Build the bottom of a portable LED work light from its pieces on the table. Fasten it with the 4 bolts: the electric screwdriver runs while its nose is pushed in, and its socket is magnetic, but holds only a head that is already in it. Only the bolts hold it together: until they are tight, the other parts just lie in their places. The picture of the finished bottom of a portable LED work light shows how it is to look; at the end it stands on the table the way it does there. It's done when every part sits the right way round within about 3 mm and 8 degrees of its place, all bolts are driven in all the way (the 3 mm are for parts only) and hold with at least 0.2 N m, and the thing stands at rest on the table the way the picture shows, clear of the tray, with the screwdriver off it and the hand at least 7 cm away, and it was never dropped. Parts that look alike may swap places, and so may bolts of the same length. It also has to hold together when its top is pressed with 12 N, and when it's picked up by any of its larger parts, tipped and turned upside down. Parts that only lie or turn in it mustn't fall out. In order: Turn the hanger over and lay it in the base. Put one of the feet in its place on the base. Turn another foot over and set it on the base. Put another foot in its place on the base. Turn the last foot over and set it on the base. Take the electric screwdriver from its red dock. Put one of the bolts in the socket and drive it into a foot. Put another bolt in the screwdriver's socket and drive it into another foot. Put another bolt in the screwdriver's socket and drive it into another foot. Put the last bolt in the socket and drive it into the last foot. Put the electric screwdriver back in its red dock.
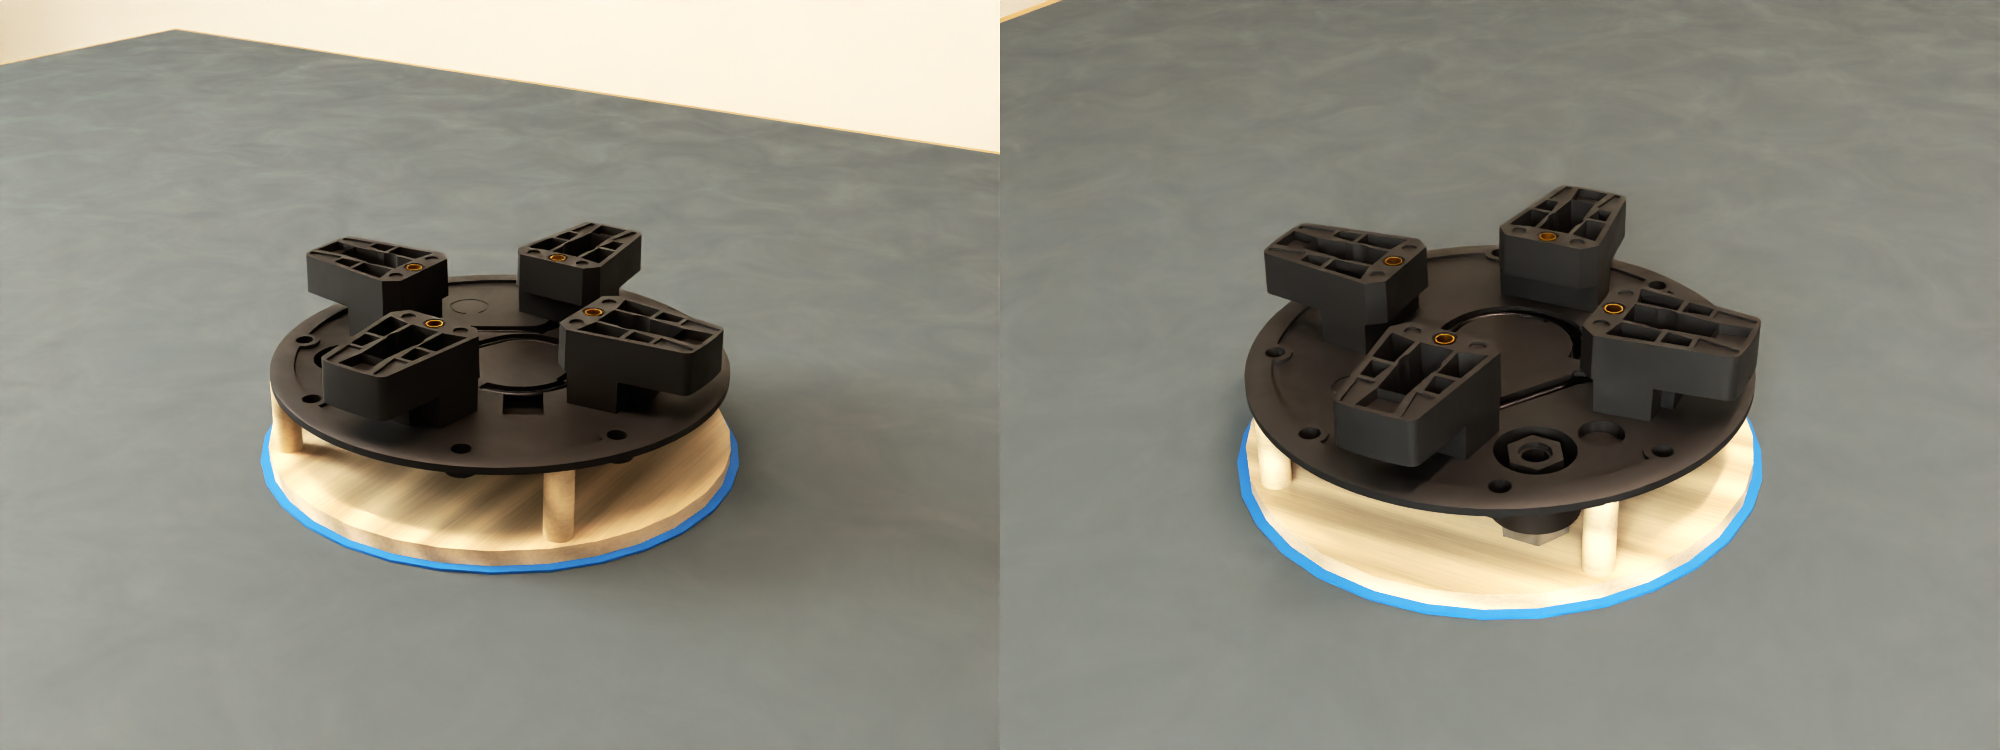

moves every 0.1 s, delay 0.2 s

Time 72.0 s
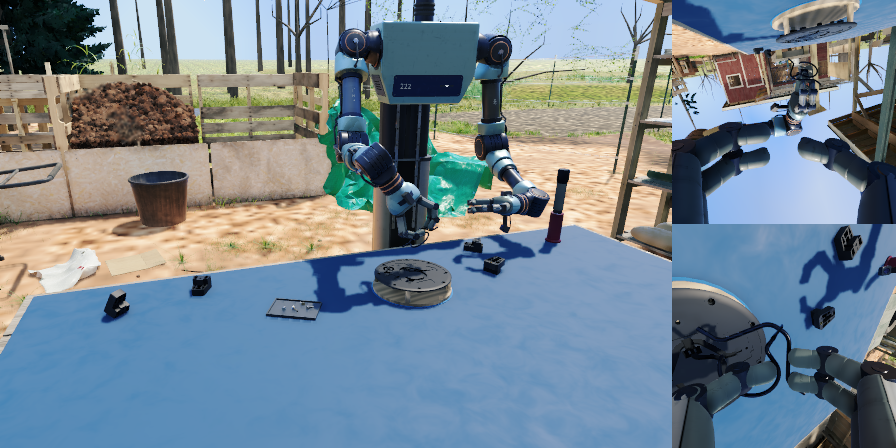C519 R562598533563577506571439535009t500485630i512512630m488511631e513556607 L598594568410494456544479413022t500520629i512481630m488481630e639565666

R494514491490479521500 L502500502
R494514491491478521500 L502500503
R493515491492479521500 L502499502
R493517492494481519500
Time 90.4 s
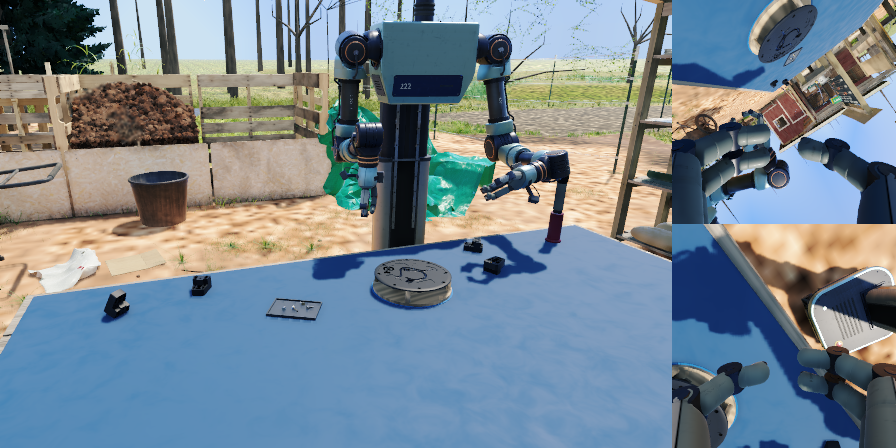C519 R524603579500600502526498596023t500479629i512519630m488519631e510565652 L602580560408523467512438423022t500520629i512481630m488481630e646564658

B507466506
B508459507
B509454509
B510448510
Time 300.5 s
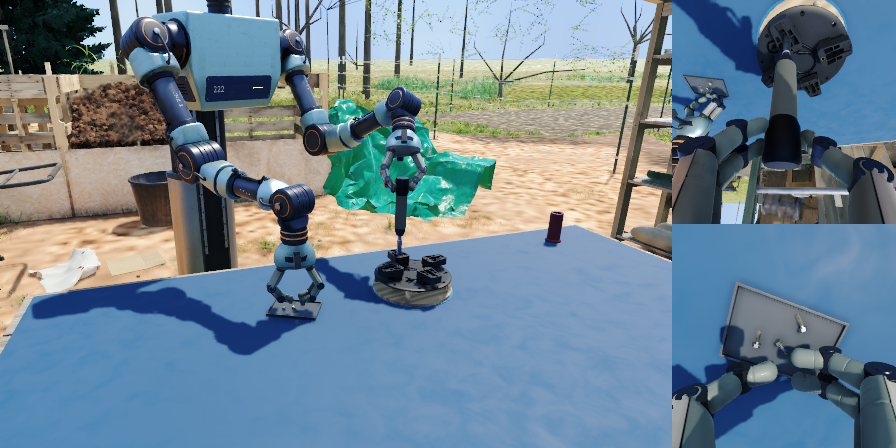C519 R480625486502600501598498521011t500486630i512514630m488513631e416554535 L541570532495580440600500491027t500522644i512478646m488478646e490552616

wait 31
R499502501
R499509502
R499512502
R499512501
R499509500500500500500
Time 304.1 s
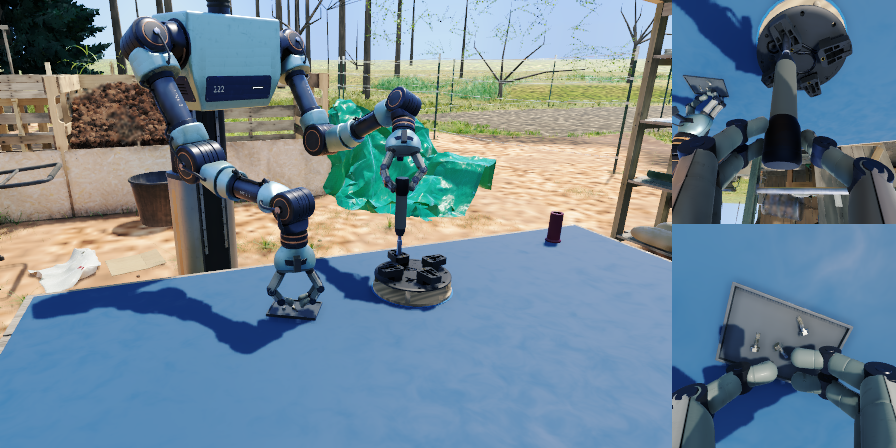C519 R480628486502600501598498520011t500486630i512514630m488513631e417554535 L541570532495580440600500491027t500522644i512478646m488478646e490552616

R498506500
R499503500
hold
hold
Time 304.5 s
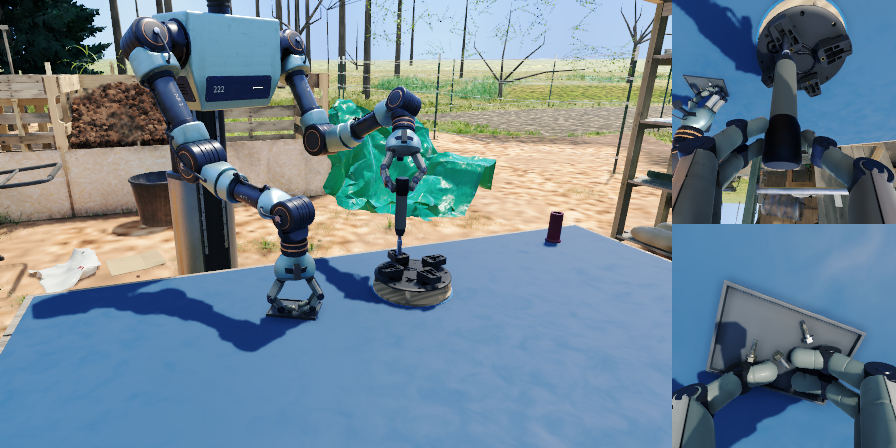C519 R480632486502600501598498520011t500486629i512514630m488513630e417553534 L541570532495580440600500491027t500522644i512478646m488478646e490552616

Rt500503500i500497500m500497500
Rt500505500i500495500m500495500 Lm500520492
hold
Rt500504500i500495500m500495500
Rt500503500i500496500m500496500
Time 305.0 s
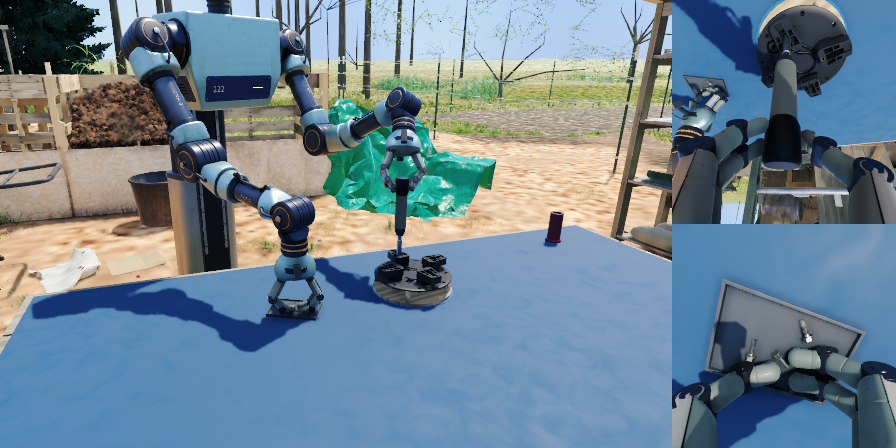C519 R480632486502600501598498520004t500489629i512511630m488510630e418553534 L541570532495580440600500491027t500522644i512478646m488478646e490552616

Rt500503500i500496500m500496500
Rt500501500i500499500m500499500
Ri500499500m500499500
Rt500502499i500498499m500498499
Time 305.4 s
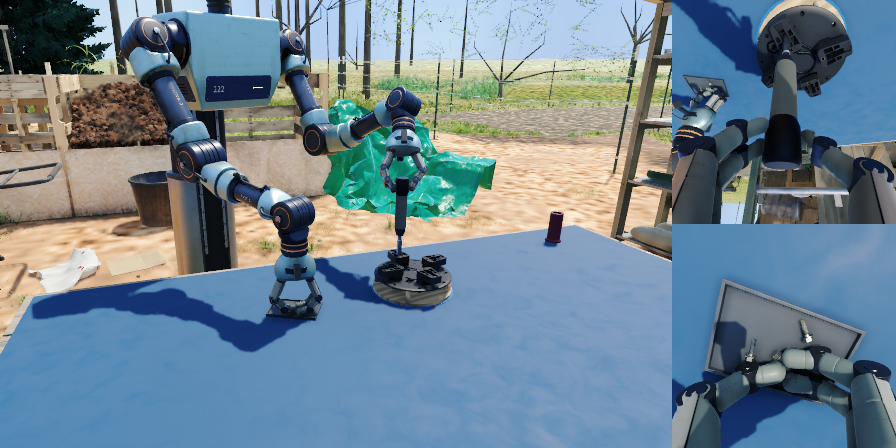C519 R480632486502600501598498520000t500493629i512506630m488505630e418553534 L541570532495580440600500491027t500522644i512478646m488478646e490552616

hold
hold
R499495501
R499489501
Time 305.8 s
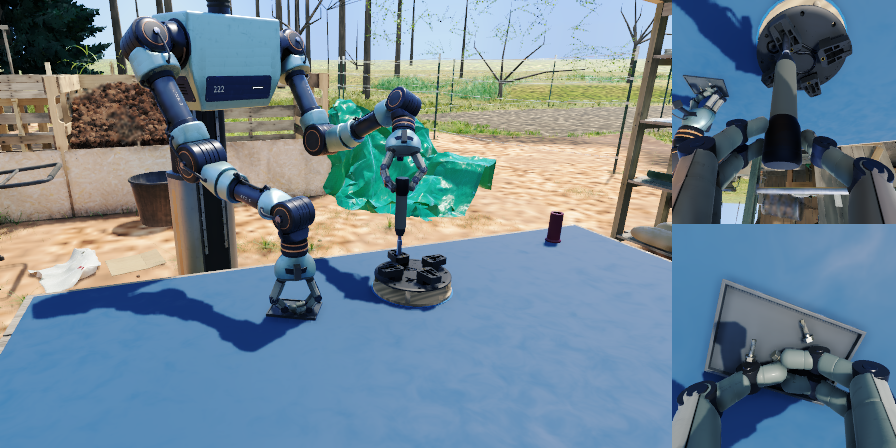C519 R480632486502600501598498520000t500494628i512506630m488504629e418553534 L541570532495580440600500491027t500522644i512478646m488478646e490552616

R499485501
R500485502
R500490502
R499496501
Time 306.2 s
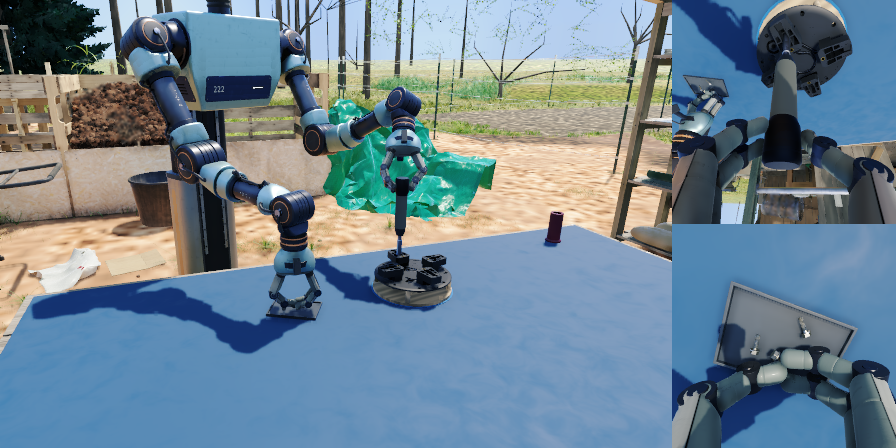C519 R480628486502600501598498520000t500494629i512505630m488504629e417554535 L541570532495580440600500491027t500522644i512478646m488478646e490552616

hold
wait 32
Lt500478492
hold
hold
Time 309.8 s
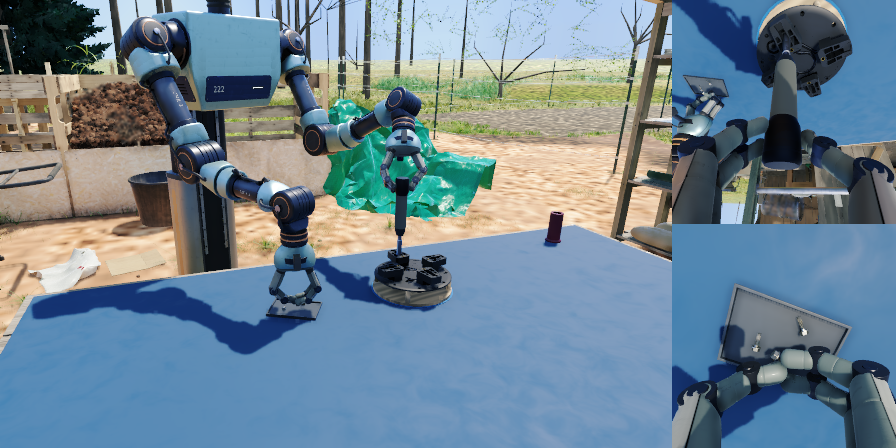C519 R480626486502600501598498520000t500494629i512505630m488504629e417554535 L541570532495580440600500491027t500522644i512478646m488478646e490552616

hold
R500496502501502499500 L499496501
R502490504503504498500 L499493500t500478491
R506487508507508496500 L498489500
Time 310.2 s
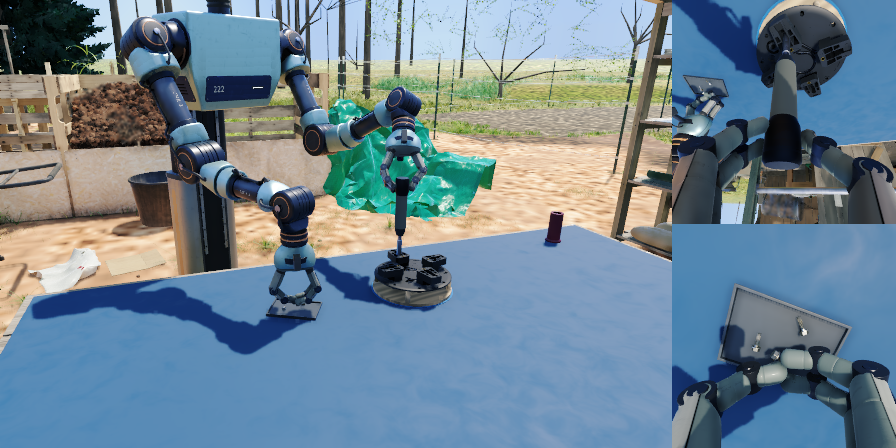C519 R480626486502600501598498520000t500494629i512505630m488504629e417554535 L541570532495580440600500491027t500522645i512478646m488478646e490552616

R511489513512514492500 L498484500
R515491517516518490500 L498484501
R517492519519521491500 L499484501
R517491519520522492500 L499485502499501500500
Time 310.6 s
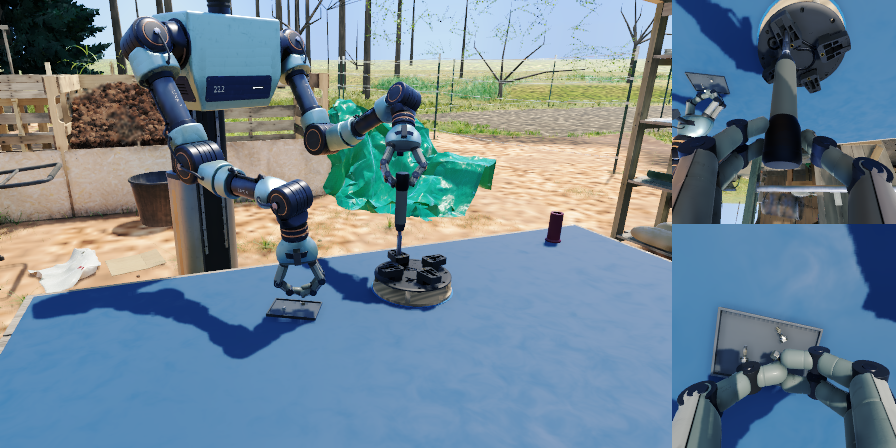C519 R485622490511598513599488504000t500494629i512505630m488504629e416554534 L541566531495580440600499491027t500522645i512479646m488478646e490551615

R517490518521522492500i500498499 L497486502498503501500
R516490518521522493500 L494485504497505501500
R516491519522522495500 L491484506495507502500
R515493519522521496500 L489484506494508502500
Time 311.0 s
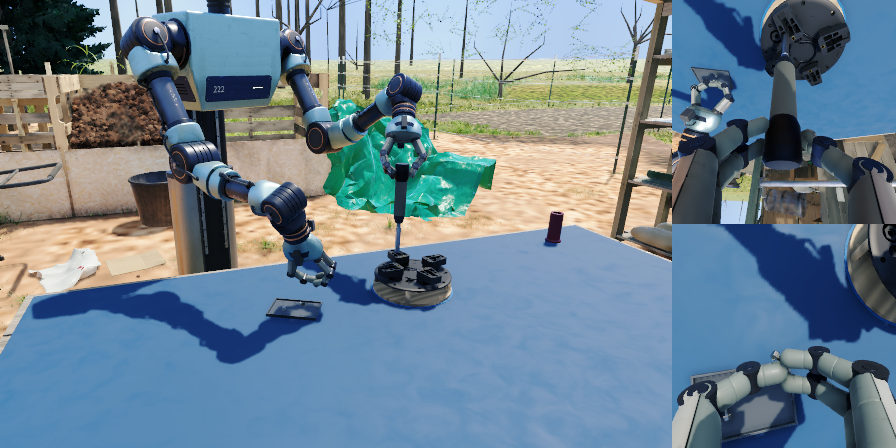C519 R493618498530589535593481467000t500494629i512505630m488504629e414553530 L540561532492579439599500488027t500522645i512479646m488478646e492550614

R516493519522520497500 L488485507495508502500
R516494519524520498500 L487484506494509502500
R516494517524520499500 L487484506494509502500
R516494517524520499500 L488484507494509502500i500517495
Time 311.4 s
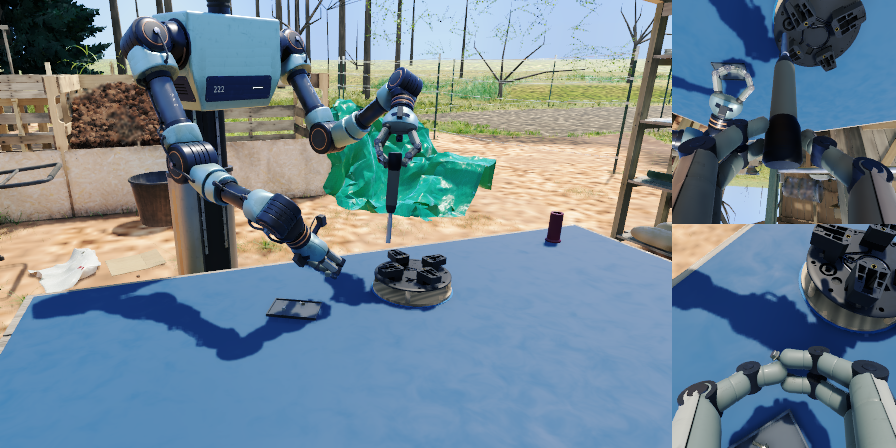C519 R500615506547573550576494436000t500494629i512505630m488504629e413553529 L535554534483573434597501477027t500522645i512479646m488478646e495550617

R516493519524518500500 L489485507494509502500
R516493521525518501500 L488485507494509502500
R515492519525518501500 L488484507494509502500
R513493519525517501500 L488484506494508502500i500517494
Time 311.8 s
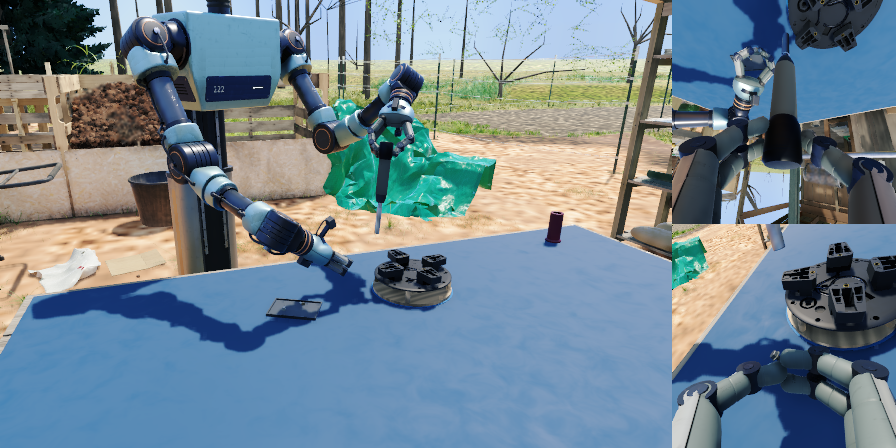C519 R508612513563553557555521419000t500494629i512505630m488504629e413553530 L530548536472567431593501464027t500522645i512479646m488478646e497550621

R511494517522514501500 L489486505495507502500
R510495514519511501500 L490489504496506502500
R508496510515509501500 L493491503497505502500
R504497506509506500500 L496494502498503501500
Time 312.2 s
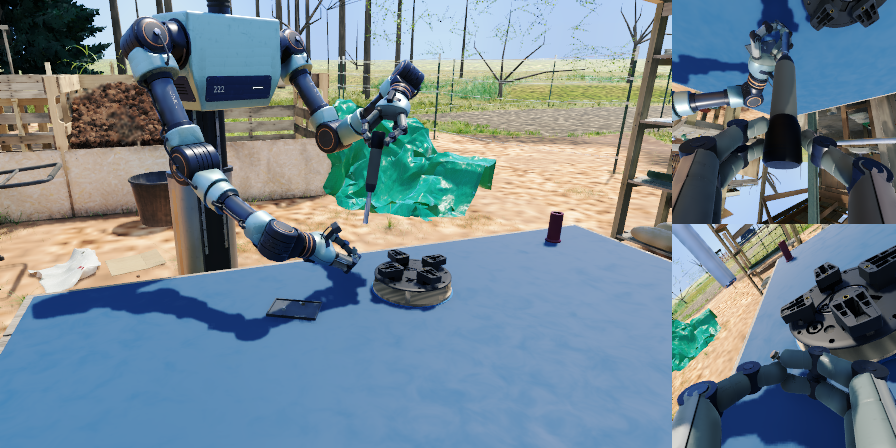C519 R514610520575535556535551422000t500494629i512505630m488504629e413555534 L525542538462561430588501453027t500522645i512479646m488478646e499550623

hold
L498498501499501500500
hold
R499499501
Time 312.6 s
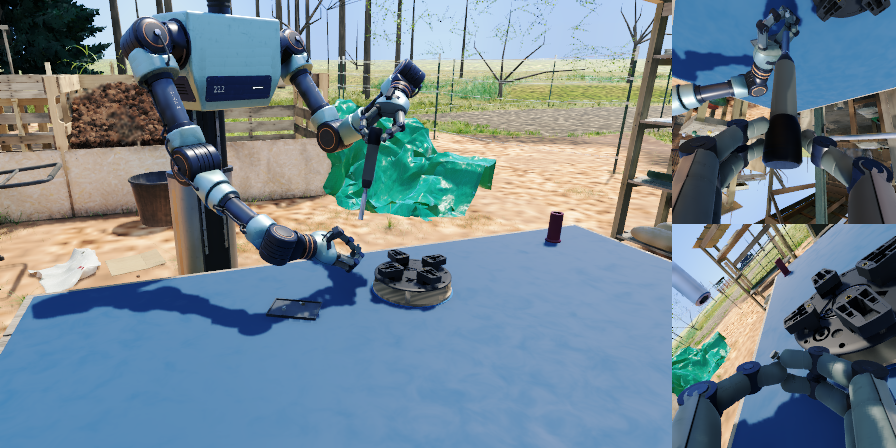C519 R516609522579528554530560426000t500494629i512505630m488504629e413556536 L524541538459559430587501450027t500522645i512479646m488478646e500550623

hold
hold
hold
hold
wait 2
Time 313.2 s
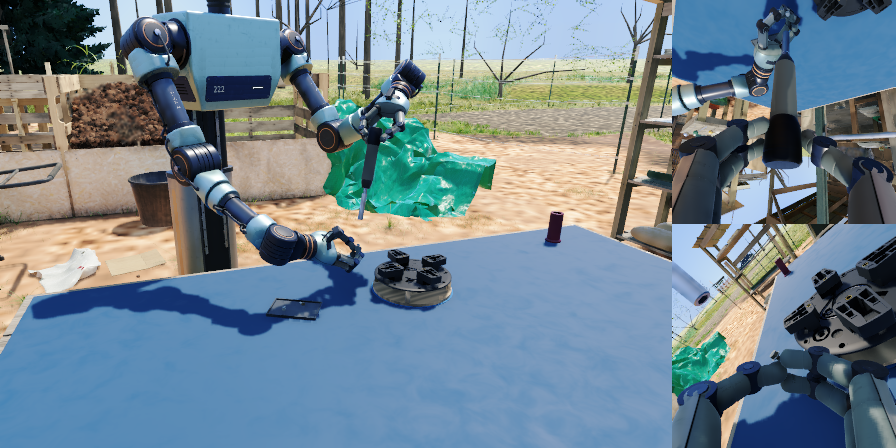C519 R516610523579529555530560426000t500494629i512505630m488504629e413556536 L523541538459558430586501450027t500522645i512479646m488478646e500550623

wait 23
Lm500519493
hold
hold
hold
hold
hold
hold
hold
hold
hold
hold
hold
hold
hold
hold
hold
R499498501500499501500 L499500501499501500500
L499505500499505499500
R499497500500498502500 L499509499498508498500
R499497500500497503500 L499510498498510497500
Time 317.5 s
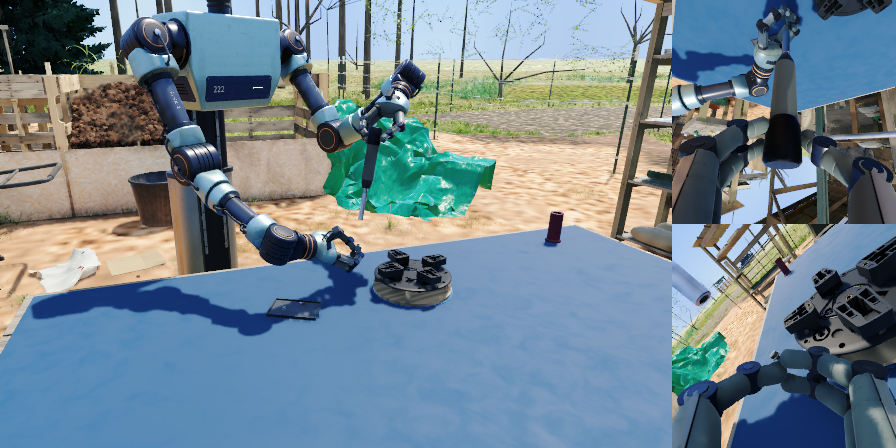C519 R516610523578529555530560426000t500494629i512505630m488504629e413555535 L523541538458558430586500449027t500522645i512479646m488478646e500550623

R499497500500497503500 L499510498498510497500
R499497501500497503500 L499510498497510497500
R498497501500496503500 L499510499497511497500
R498497501500496503500 L499510499498511497500
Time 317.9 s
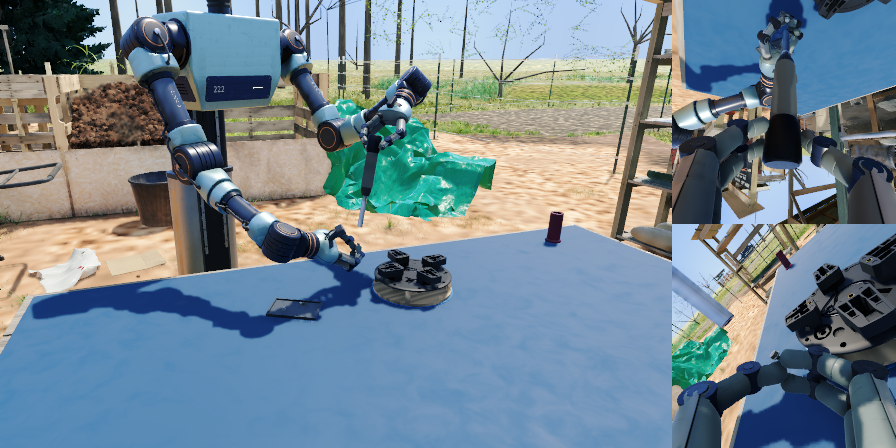C519 R516609522575532558530561427000t500494629i512505630m488504629e415554534 L523546537451558435578496438027t500522645i512479646m488478646e501549621

R499498500500497503500 L500510499498510497500
R500498500499498502500 L500509499498509498500
R499498501 L500506500498506498500
R499498502500499501500 L499502501499503499500
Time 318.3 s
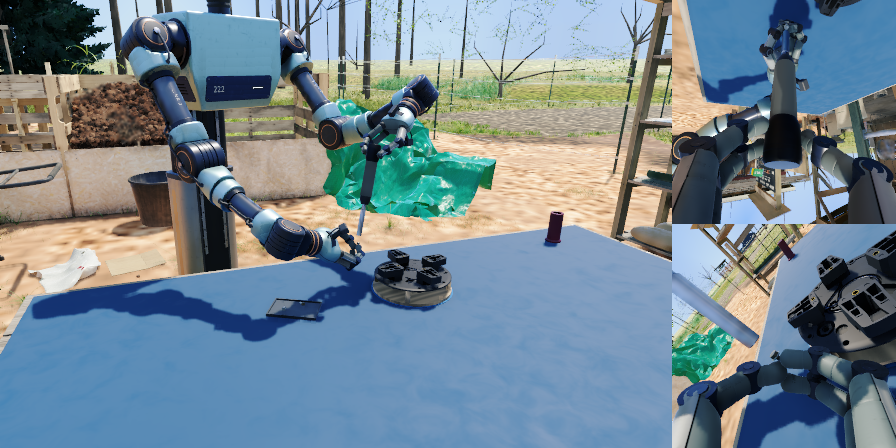C519 R516609523571535561531563429000t500494629i512505630m488504629e417552532 L523551537444559442567491426027t500522645i512479646m488478646e502546619

R498498502
L499498501
hold
hold
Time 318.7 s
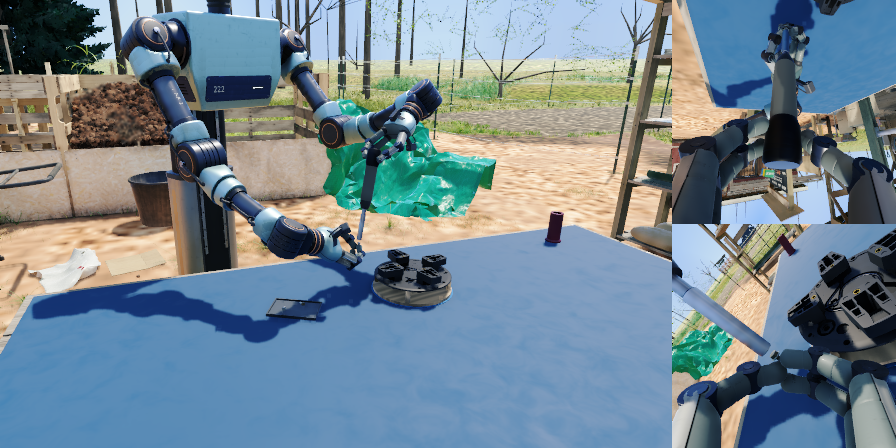C519 R516609523569536562531563429000t500494629i512505630m488504629e418552532 L523554537441559445562489422027t500522645i512479646m488478646e503546618

hold
hold
hold
hold
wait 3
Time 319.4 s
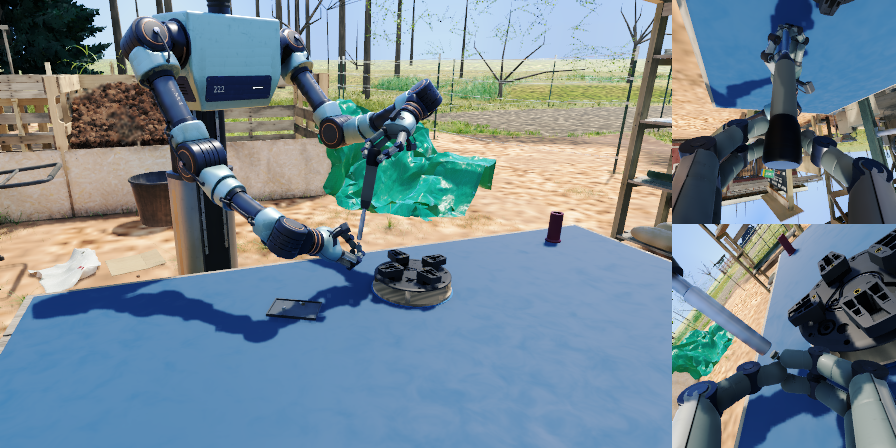C519 R516609523569536562531563429000t500494629i512505630m488504629e418552532 L523554537441559445562489422027t500522645i512479646m488478646e503546618

hold
R499498501
R499497501500501500500
R499496501
R499496501
R499496502
R499496502500501500500i500499500
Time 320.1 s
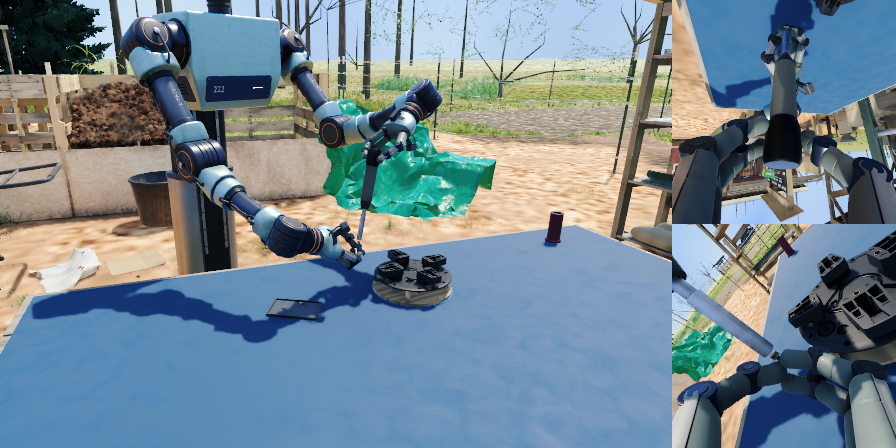C519 R516608523570536562530563429000t500494629i512505630m488504629e417553532 L523554537441559445562489422027t500522645i512479646m488478646e503546618

R499496501500502499500
R499497501499505498500t500502499
R498498501499508498500
R498498502498509497500
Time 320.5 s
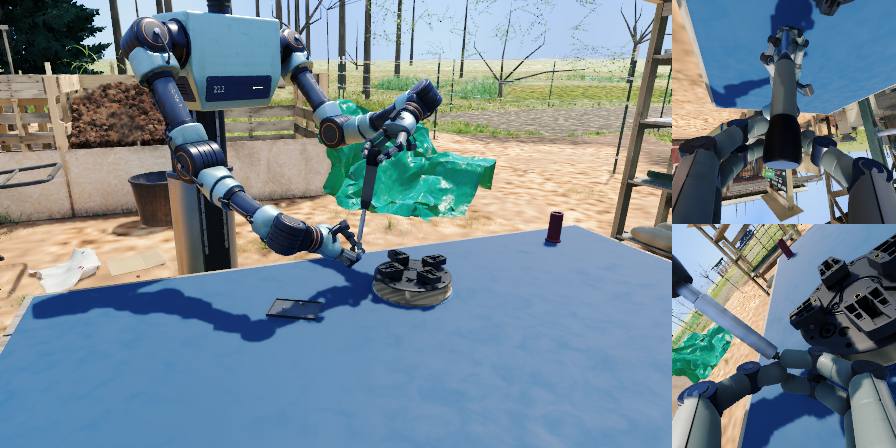C519 R516607523571536560529563428000t500494629i512505630m488504629e416554534 L523554537441559445562489422027t500522645i512479646m488478646e503546618

R499498502498510497500i500498499
R499499502498510497500
R499500502498509497500
R499499501499506498500
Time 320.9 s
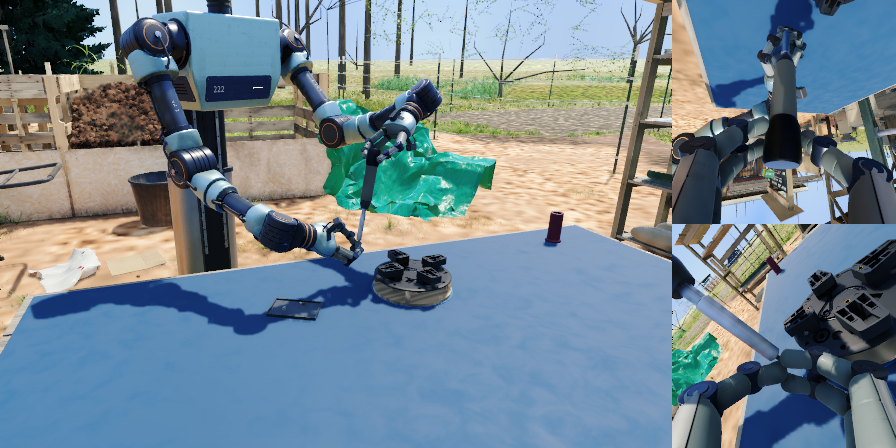C519 R516606523580535549521560423000t500494629i512505630m488504629e410558541 L523554537441559445562489422027t500522645i512479646m488478646e503546618

hold
hold
hold
R499499501
hold
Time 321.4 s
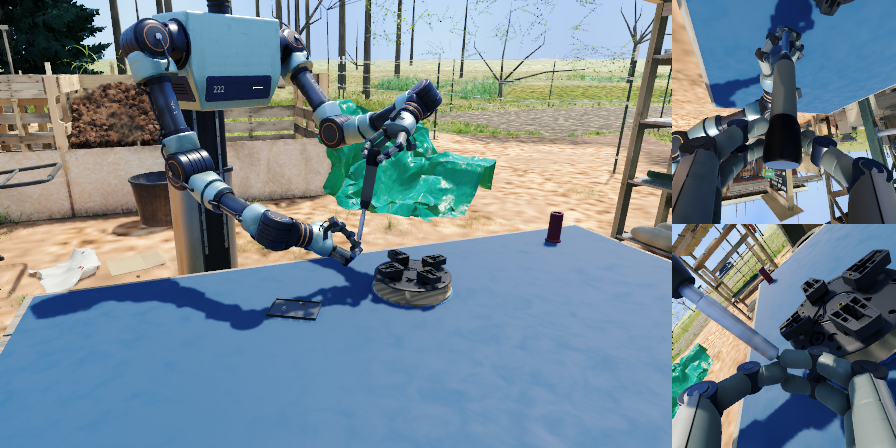C519 R516606522584534542517558421000t500494629i512505630m488504629e406561545 L523554537441559445562489422027t500522645i512479646m488478646e503545618

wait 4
Lt500477490
hold
hold
Rt500501500i500499500m500499500
Rt500499500i500499500m500499500
Rt500498500i500502500m500502500
Rt500497500i500503500m500503500
Rt500496500i500505500m500505500
Rt500492500i500509500m500509500
Rt500492500i500508500m500509500
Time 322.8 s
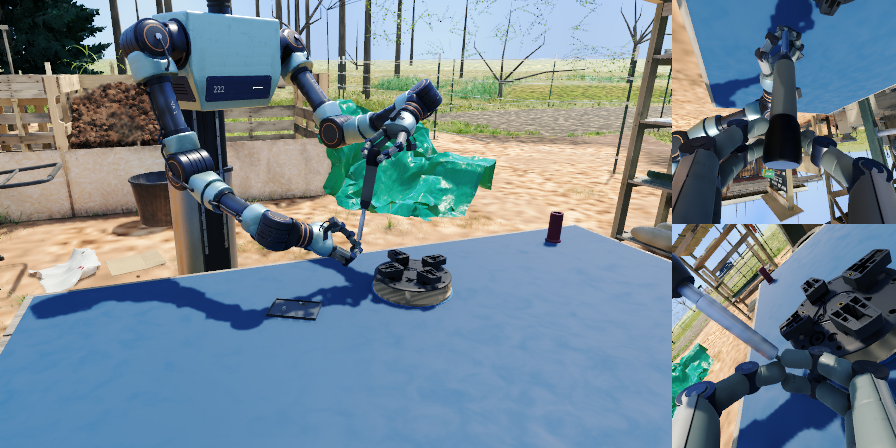C519 R516607523584534542517558421000t500492629i512506630m488505630e406561545 L523554537441559445562489422027t500522645i512479646m488478646e503545618

Rm500507500
R499499501m500504501
hold
R496498499
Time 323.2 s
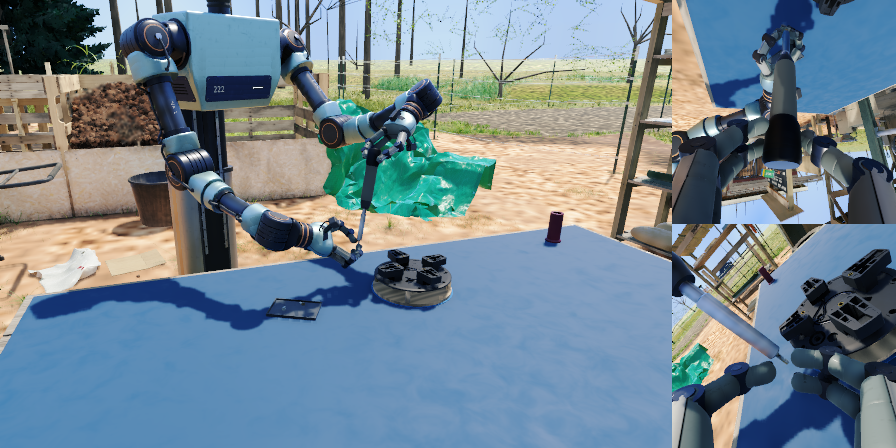C519 R516607523584534542517558421013t500484629i512514630m488514630e406561545 L523554537441559445562489422027t500522645i512479646m488478646e503545618

R491496496
R487494494
R486494494
R489495496
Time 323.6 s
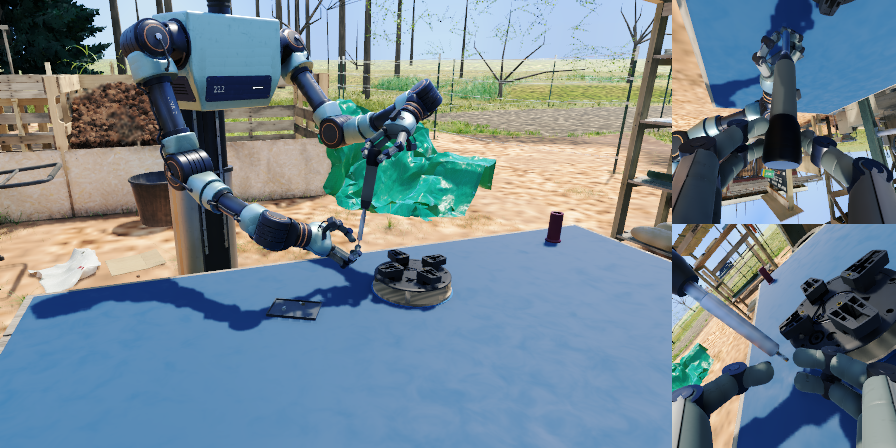C519 R514606522584534542517558421016t500483629i512515630m488516630e405561545 L523554537441559445562489422027t500522645i512479646m488478646e503546618

hold
R498499501
R499499501
hold
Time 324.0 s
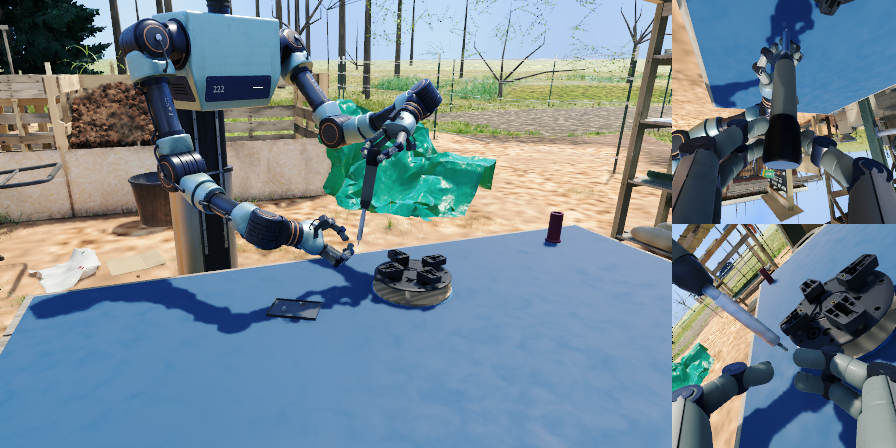C519 R510604520584534542517558421016t500483629i512515630m488516630e401562545 L523554537441559445562489422027t500522645i512479646m488478646e503546618

hold
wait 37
L500498501
R499498498496499499500 L505498499501496500500
R501498495492498498500 L510498497503492499500
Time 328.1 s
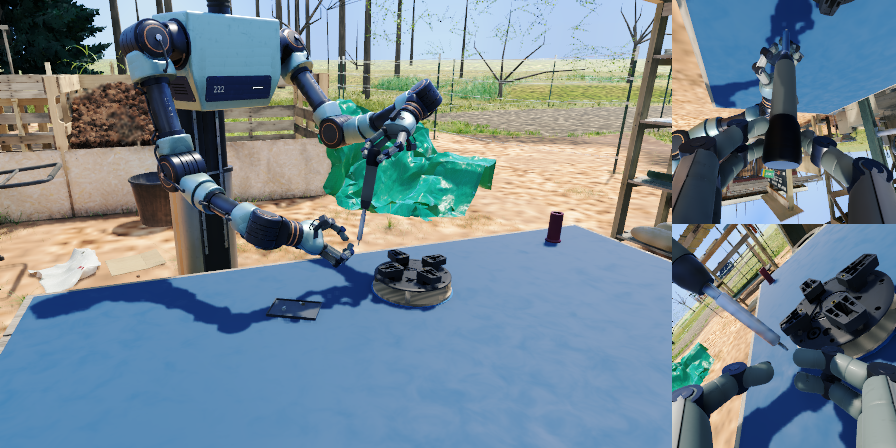C519 R510605520584534542517558421016t500483629i512515630m488516630e401562545 L523554537441559445562489422027t500522645i512479646m488478646e503545618

R508499493485495495500 L514498496505489499500
R515500493479493493500 L517498495505487499500
R519501494475491493500 L518498495505486500500
R521501494473490493500 L519498495506486500500
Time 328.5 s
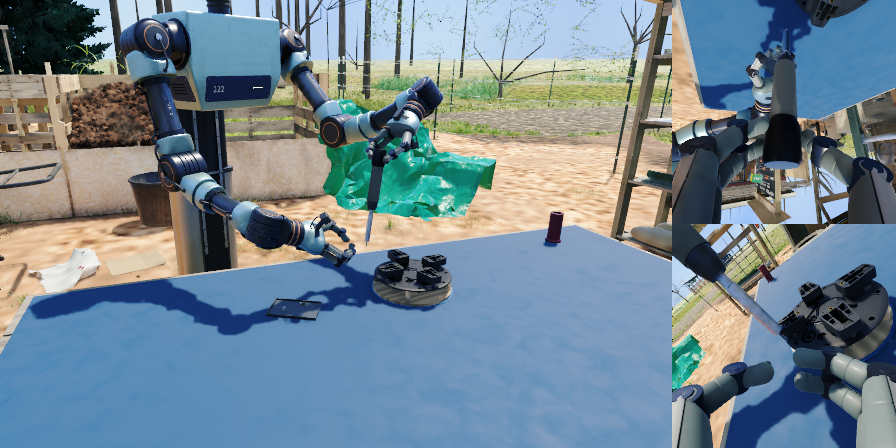C519 R512604518584535541522547415016t500483629i512515630m488516630e403561543 L528554535447562442570492429027t500522645i512479646m488478646e503545618

R522499493472489492500 L519498495506485499500
R520499494474489493500 L518498495506486499500
R519498495473488493500 L518498494506486499500
R518498496474487493500 L518498494505486499500
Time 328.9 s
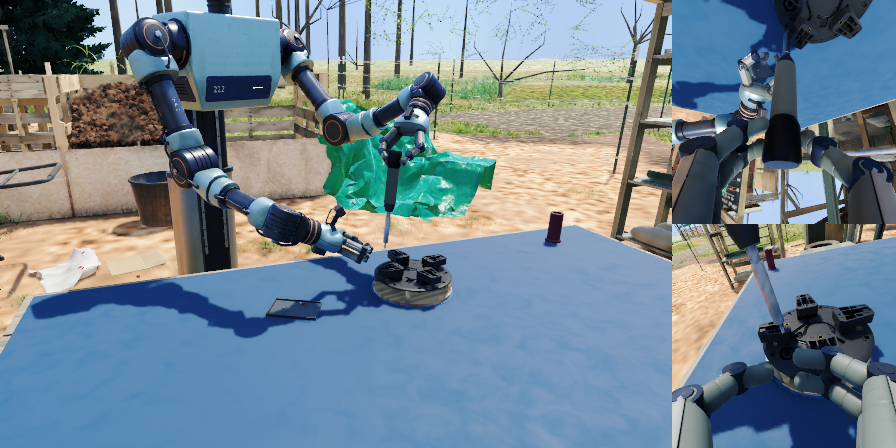C519 R520605515583541539536514408016t500483629i512515630m488516630e412557540 L536554533459567438581496442027t500522645i512479646m488478646e505543617

R517497496474487493500 L518498494505486499500
R517495497474486493500 L518497494506486499500
R517494498474486494500 L518497494506485499500
R516494497474486494500 L517498494506486499500
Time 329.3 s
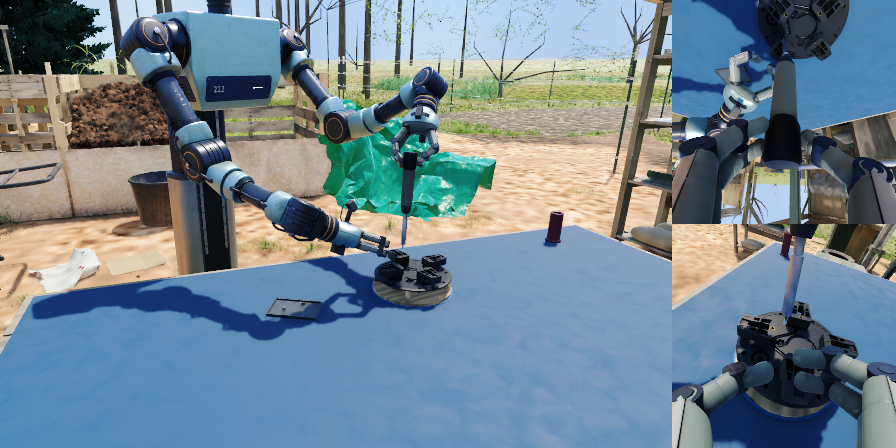C519 R530604512580548537554469422016t500483629i512515630m488516630e420553537 L546554530475573437593500463027t500522645i512479646m488478646e506541614

R515494498474485494500 L517498494506486499500
R515493499475484494500 L517498494506486499500
R514492499477484495500 L517500494505486499500
R511492499480487495500 L515502495504488499500
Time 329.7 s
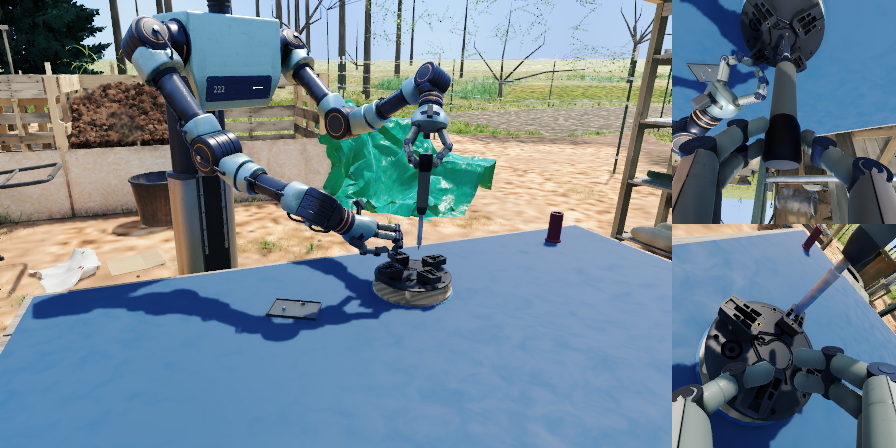C519 R538601511577554534563439452016t500483629i512515630m488516630e428547535 L555554527489579440599501483027t500522645i512479646m488478646e507537610

R508493500485490496500 L508505498503493499500
R505494500489493498500 L502507500
R501496501495496499500 L499505501500499500500
R499498501
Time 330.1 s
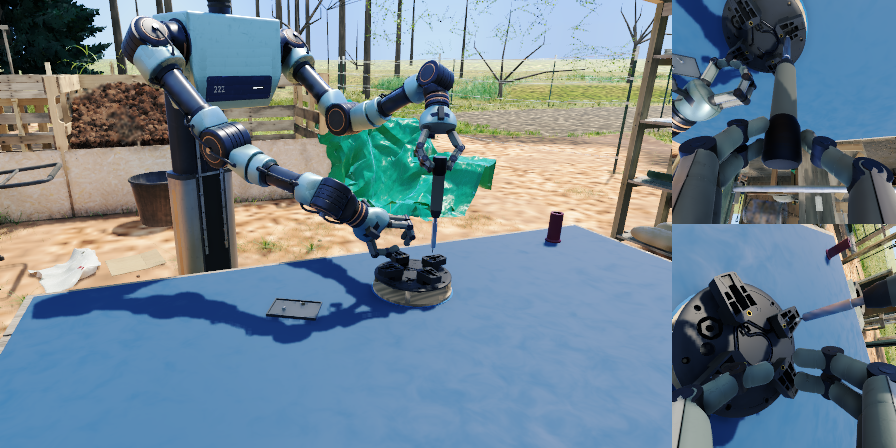C519 R544599512574558533565425486016t500483629i512515630m488516630e433542534 L562556524499583444600501500026t500522645i512479646m488478646e507535607

hold
L498498501
hold
hold
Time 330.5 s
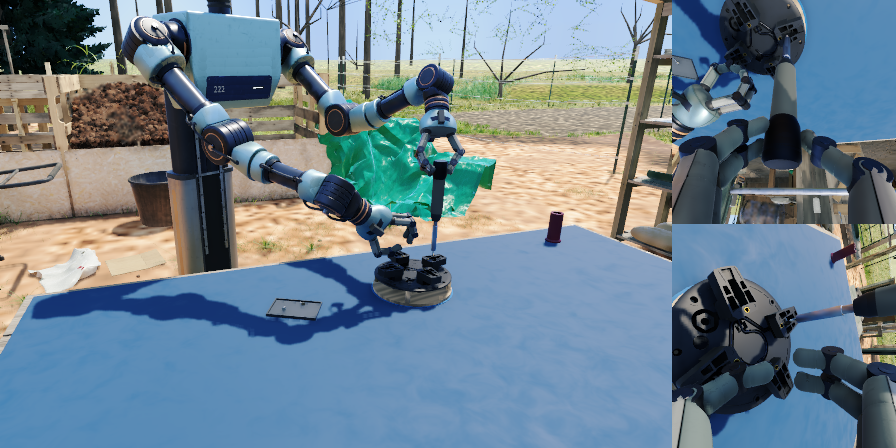C519 R545598512574559533564424492016t500483629i512515630m488516630e434541533 L562558524500583444600501501026t500522645i512479646m488478646e507535607

hold
hold
hold
hold
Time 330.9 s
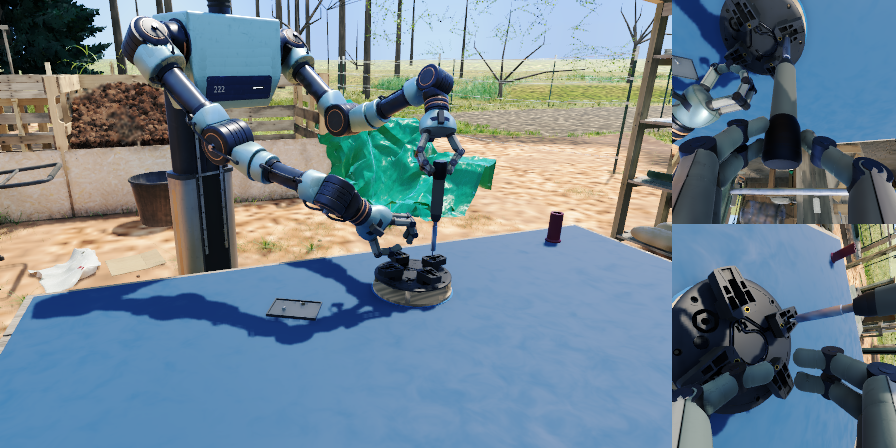C519 R545598512574559533564424492016t500483629i512515630m488516630e434541533 L562558524500583444600501501026t500522645i512479646m488478646e507535607

hold
hold
hold
Lt500478491
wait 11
L499498501
L500500501
L501502502
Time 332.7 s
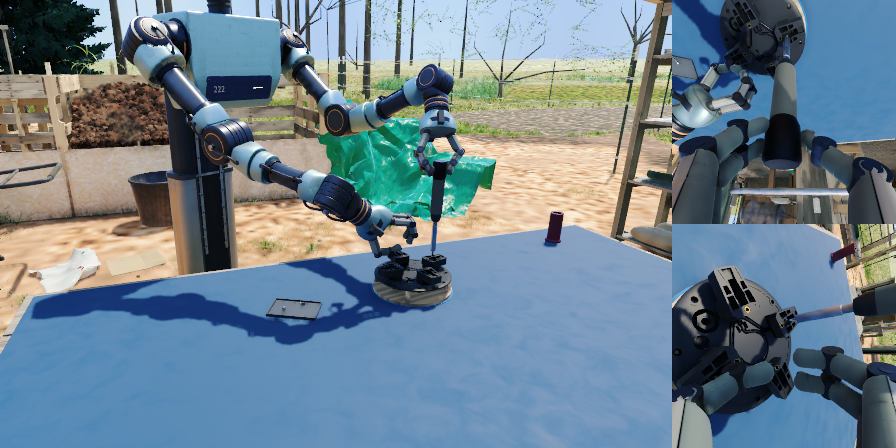C519 R545598512574559533564424492016t500483629i512515630m488516630e434541533 L562558524500583444600501501026t500522645i512479646m488478646e507535607

L501503502
L500504502
L499504501
L498503501
